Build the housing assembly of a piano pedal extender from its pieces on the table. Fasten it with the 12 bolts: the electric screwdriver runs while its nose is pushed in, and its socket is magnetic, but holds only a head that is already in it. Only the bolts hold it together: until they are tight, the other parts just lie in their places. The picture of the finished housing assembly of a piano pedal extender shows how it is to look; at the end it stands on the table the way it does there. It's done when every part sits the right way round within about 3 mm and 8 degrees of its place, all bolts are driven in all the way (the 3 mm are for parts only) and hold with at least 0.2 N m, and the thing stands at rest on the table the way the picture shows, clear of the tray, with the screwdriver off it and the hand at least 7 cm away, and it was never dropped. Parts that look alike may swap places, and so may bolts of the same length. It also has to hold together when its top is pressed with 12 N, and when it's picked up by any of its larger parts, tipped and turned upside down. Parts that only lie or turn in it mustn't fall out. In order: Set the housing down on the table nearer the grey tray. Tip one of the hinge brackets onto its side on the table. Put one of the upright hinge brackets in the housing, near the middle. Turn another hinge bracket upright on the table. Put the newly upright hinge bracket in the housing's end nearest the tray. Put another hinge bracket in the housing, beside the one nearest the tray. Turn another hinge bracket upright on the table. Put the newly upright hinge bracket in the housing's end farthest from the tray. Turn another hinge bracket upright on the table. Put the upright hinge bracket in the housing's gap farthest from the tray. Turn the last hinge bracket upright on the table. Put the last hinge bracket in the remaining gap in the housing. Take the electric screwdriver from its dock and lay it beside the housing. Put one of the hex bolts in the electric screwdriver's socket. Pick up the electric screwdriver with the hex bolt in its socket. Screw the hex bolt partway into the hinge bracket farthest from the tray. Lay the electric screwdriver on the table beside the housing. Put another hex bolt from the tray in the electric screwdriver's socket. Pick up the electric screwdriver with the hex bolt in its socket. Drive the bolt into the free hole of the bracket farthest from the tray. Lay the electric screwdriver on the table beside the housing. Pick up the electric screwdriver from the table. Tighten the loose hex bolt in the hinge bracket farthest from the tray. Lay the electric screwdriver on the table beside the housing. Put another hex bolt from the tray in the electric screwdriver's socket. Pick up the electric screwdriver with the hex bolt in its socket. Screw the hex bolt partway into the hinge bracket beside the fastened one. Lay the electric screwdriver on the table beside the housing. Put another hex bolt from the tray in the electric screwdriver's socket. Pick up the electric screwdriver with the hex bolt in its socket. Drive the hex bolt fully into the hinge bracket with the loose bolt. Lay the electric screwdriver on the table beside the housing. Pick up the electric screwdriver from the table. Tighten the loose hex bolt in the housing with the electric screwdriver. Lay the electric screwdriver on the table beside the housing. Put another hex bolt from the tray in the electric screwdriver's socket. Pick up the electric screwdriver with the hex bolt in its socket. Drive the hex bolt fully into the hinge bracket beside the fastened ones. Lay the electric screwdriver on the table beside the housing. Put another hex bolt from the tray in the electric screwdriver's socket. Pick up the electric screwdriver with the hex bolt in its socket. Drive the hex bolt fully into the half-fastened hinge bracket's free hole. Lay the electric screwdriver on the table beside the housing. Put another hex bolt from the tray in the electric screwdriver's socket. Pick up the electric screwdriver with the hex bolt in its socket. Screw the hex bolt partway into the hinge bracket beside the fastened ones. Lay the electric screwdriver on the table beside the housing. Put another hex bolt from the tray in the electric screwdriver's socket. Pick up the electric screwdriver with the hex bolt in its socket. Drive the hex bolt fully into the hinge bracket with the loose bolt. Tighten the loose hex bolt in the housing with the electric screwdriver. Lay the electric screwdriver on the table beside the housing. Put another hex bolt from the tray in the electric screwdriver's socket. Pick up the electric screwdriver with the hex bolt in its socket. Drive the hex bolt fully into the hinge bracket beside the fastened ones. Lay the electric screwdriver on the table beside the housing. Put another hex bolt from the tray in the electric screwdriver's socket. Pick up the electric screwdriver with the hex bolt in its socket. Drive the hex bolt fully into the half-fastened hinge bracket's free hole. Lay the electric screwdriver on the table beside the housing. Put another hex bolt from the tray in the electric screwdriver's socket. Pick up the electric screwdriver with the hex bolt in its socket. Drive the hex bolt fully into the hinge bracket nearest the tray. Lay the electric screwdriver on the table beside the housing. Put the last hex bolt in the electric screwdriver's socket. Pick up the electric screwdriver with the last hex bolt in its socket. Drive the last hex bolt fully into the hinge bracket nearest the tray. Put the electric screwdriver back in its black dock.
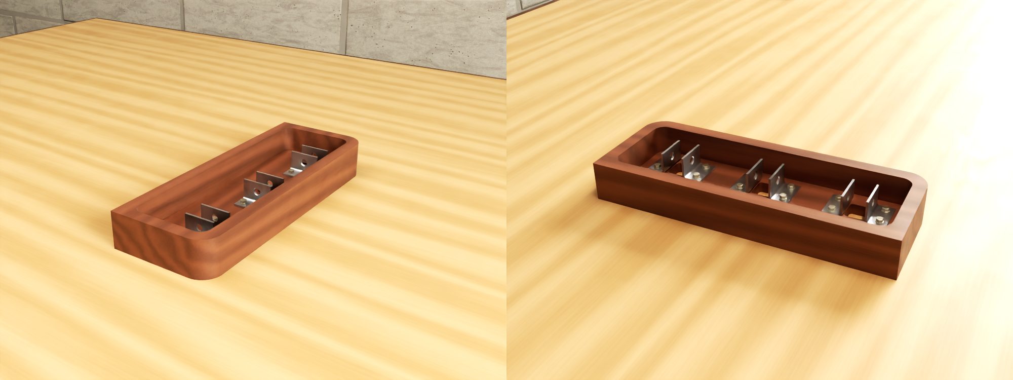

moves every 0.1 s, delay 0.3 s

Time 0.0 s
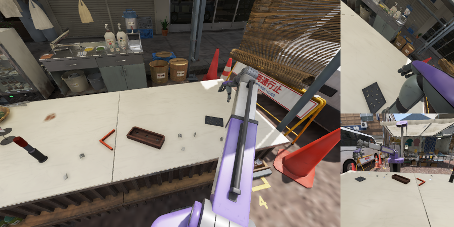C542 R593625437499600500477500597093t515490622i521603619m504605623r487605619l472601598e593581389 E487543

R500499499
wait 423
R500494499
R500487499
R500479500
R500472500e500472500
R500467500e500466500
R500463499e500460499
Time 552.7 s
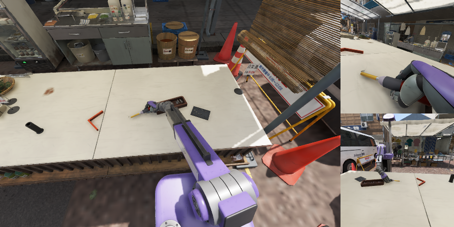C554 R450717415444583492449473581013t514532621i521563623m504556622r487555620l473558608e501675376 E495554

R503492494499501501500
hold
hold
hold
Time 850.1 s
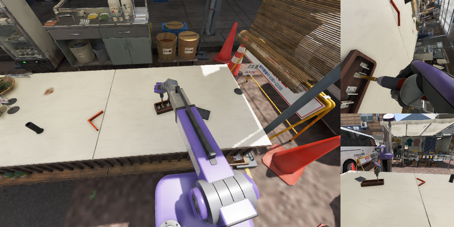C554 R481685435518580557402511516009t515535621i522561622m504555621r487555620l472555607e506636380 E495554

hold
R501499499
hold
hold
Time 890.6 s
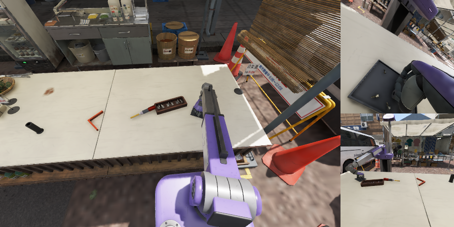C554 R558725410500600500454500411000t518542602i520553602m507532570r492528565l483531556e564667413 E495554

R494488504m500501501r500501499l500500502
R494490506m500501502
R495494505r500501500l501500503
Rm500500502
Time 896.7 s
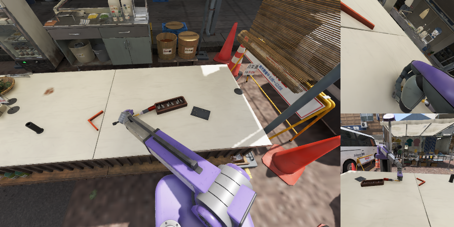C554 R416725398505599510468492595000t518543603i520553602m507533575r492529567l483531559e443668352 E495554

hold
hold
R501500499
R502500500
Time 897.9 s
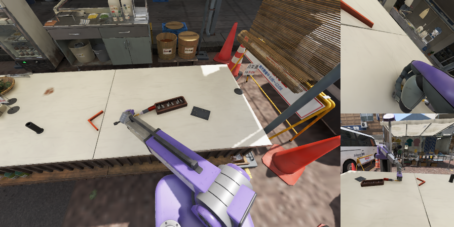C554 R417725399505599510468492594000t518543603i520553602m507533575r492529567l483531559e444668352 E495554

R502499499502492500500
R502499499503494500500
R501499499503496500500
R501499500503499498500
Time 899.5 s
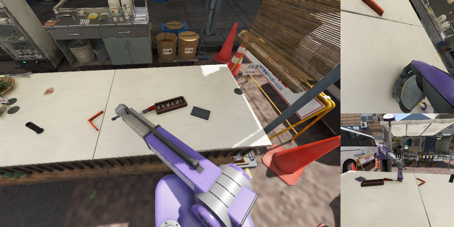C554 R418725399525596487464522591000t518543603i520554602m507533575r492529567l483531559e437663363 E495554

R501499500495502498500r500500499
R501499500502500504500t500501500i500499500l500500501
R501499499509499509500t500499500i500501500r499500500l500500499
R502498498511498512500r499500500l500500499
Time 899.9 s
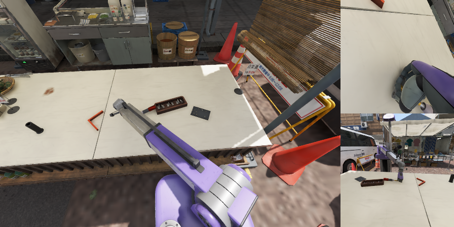C554 R418725398531591473469537588000t518542603i520554602m507533575r492529567l483531559e432661371 E495554

R501498498510499512500t500499500r500500499l501500500
R501499498507499511500t500496501i499504501m500501503r500500503l500500504
R501500498507499511500t500493502i499506502m499502507
R501499498509498511500t500494502m499502507l500500506
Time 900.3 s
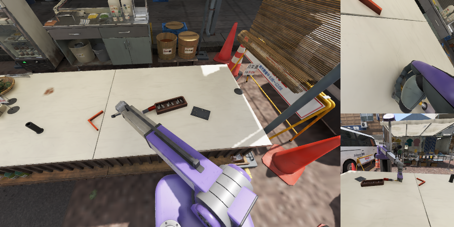C554 R418725399521596482465525590000t518542603i520554602m507533575r491529567l483531559e436662367 E495554

R501499498511497512500t500497500m499502507r500501503l500501507
R501499498509497509500i500503501r500501503
Ri500501500m500501503r500501503l500501505
Rr500501503
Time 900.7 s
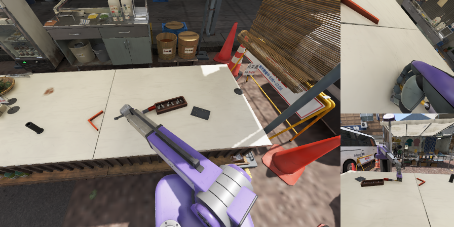C554 R418725399508599492461510592000t518536605i519559604m506534581r492529571l482531563e443664362 E495554

Rm500501502r500501503
Rl500501502
Rt500499500l500501502
hold
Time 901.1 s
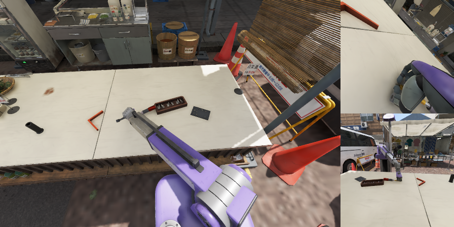C554 R417725399502600498459502591000t518536604i519561604m506536585r492531576l482531569e448666358 E495554

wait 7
R501499500501501500500
R500499500501503501500
R499499501501504502500
R499500501
R500501500t500502500i500498500
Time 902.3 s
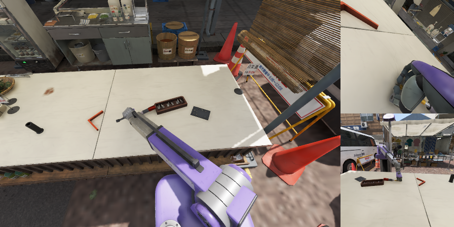C554 R417725399502600499460502591000t518535604i519561604m506536586r492532578l482532570e447666358 E495554

Rt500502499i500498499
Rt500505498i500496498m500499497r500499497l501500498
Rt500506497i501494497m500498496r500499496l502499496
R501500500500500501500t500503499i500497499m500498496r500499496
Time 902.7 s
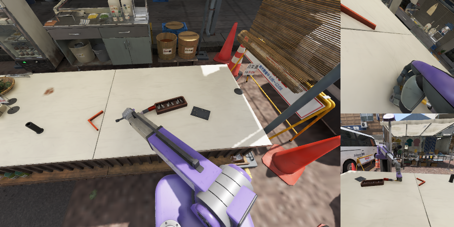C554 R417725399500600499462501593000t518536604i519560604m506536586r492532578l482532570e447666358 E495554

Rt500504499i500496499m500498496r500499496l502499496
Rt500502500i500499500m500498496r500499496l501499496
Rt500503499i500497499m500499496r500499496l501499496
R500500499t501504499i501496498m500499496r500499496l501499496
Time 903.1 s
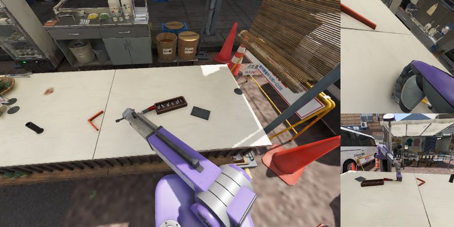C554 R417726399500600499462501593000t518541602i520555602m506534582r492531574l483531566e447667357 E495554

Rm500499496r500499496l501500497
R499499499t501504498m500499496r500499496l501500497
Rt500505498m500499496r500499496
Ri500496498m500499496r500499496l500501498
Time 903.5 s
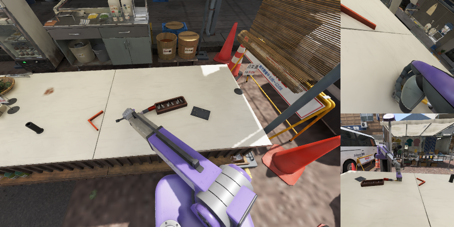C554 R417726399499600499462500593000t518542602i520554602m506533578r492529570l483530561e447667357 E495554

Rm500500497r500500496
Rm500500497l500501499
hold
Rm500501498r499500498
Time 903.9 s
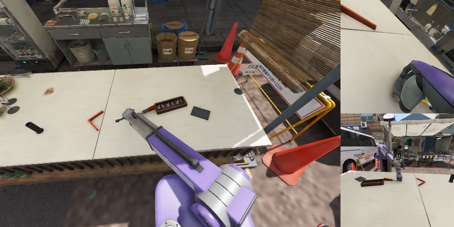C554 R416726399499600499462500593000t518543602i520554602m507532573r492528566l483530558e447667357 E495554

R501498499503502498500t501504498i501497498
R500497497509506496500t501503498
R500496495511506496500i500498499
R500497496507504497500t500502499i500498499m500500501
Rr500501499l501500502
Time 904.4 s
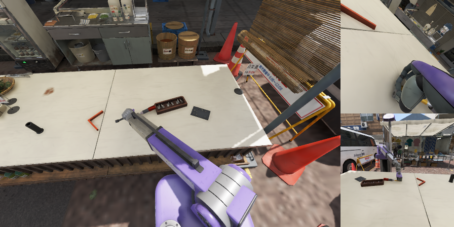C554 R416725399501600502464499593000t518543603i520554602m507533570r492529564l483531557e446667357 E495554

Rm500500502
Rm500500502r500501500
R500499500m500500502l501500502
Rt500501499m500500502l501500503
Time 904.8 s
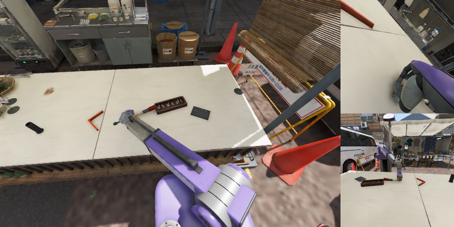C554 R417725398505599510469492595000t518543603i520554602m507533571r492529565l483531557e443668352 E495554

R502500500r499500500
R503499500m500500502
R503499501
R502499501r500500499
R502499501501499500500
R502499501501498500500
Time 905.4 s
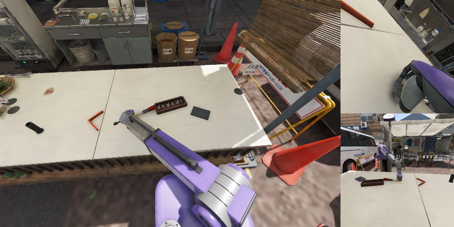C554 R417725398505599510468492595000t518543603i520554602m507532574r492529567l483531559e444668352 E495554

R501499501500496500500
R501499500500494500500
R502499500501492501500r500500499
R502499499502492501500
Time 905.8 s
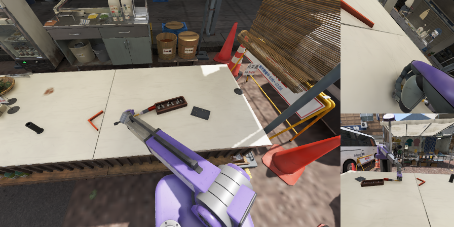C554 R417725399505599510467492594000t518543603i520554602m507532574r492529567l483531559e444668352 E495554

R502499499503494500500
R501499499503497499500
R501499499503499498500l500500502
R501499500502501496500
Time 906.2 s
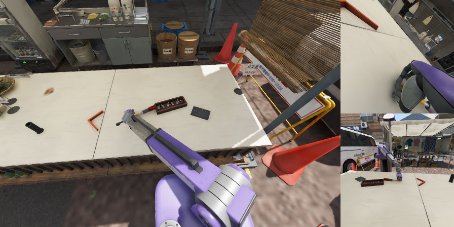C554 R417725399503599512458490590000t518543603i520554602m507532574r492529567l483531559e447669353 E495554

R501499500498502493500
R501498501493503491500
R501499501489504490500
R501498501487504491500
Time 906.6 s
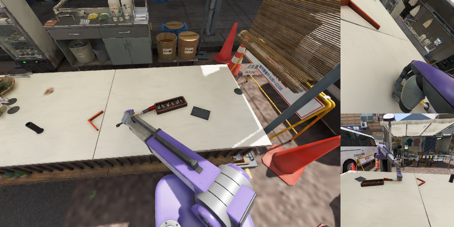C554 R418725399507599515457489590000t518542603i520554602m507532574r492529567l483531560e447669351 E495554

R501499500486504492500
R501499501486504493500
R500499501486504493500
R500498501486503493500
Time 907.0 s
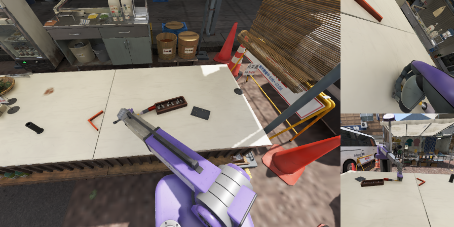C554 R418725399519598501461507592000t518542603i520554602m507532574r492529567l483531560e440666356 E495554

R500498501487503494500
R501498501488503495500
R501498500491503496500
R501499500
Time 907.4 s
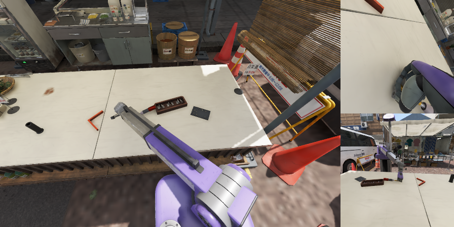C554 R418725399528594482466527590000t518542603i520554602m507532574r492529567l483531560e435662365 E495554

R501499499503500504500t500501500i500499500r500500499l501500500
R501499499510498510500t500499500i500501500r500500501l501500500
R502498498511498513500r499500500l500500501
R502499498509498512500t500498500r500500499l500500501
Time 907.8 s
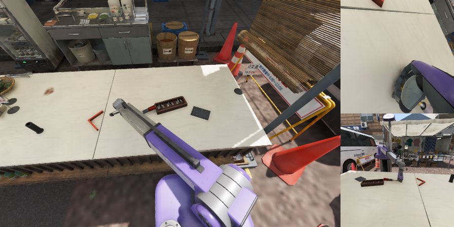C554 R418725398531591472470537588000t518542603i520554602m507532574r492529567l483531560e431661371 E495554

R501499498507499511500t500496500i499504501m500501503r500500502l500500502
R501499498507499510500t500494501i499506502m500500506r500501504l500501506
R501499498509498511500m500500507r499502505l500501505
R501499498511497511500m500500506r499502505
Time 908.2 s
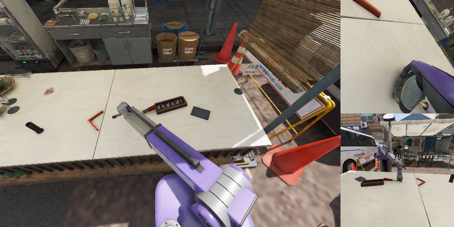C554 R418725398517597484464521591000t518541603i520555602m507532574r492529568l482530560e439662365 E495554

R501499498509498509500m500501503l500501502
Ri500502501m500501502r500500502l500501502
Ri500501500m500501502r500500502l500501502
Rm500501502r500500502l500501502
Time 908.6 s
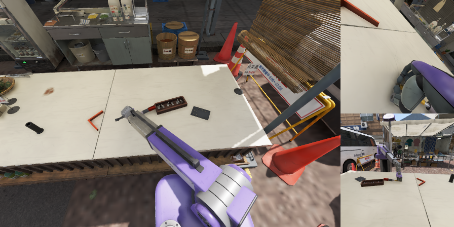C554 R418725398504600496460505591000t518536604i519560604m507533582r491531574l482531565e445665360 E495554

Rm500501502r500500502l500501502
Rm499501502r500500502l500500504
Rm499501502
Rm500501501l500500501
Rm500502501l500500501
hold
